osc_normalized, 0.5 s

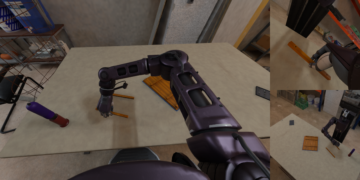R 333 105 69, -1 0 -100, -96 29 1, 7, tips 13 27 105, 18 46 106, 3 46 105, -10 45 102, -24 41 92. Base. Head -4 53. Camera 126 -6 522, 61 -5 -79, -8 -100 0

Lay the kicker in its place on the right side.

[0.297, -0.269, 0.057, -0.009, -0.004, -0.542, 1.00, 0.000, 0.000, 0.000, 0.000, 0.000, 0.000, 0.000, 0.000, 0.000, 0.000, 0.000, 0.000, 0.000, 0.000, 0.000, 0.000, 0.000, 0.000, 0.000, 0.000]
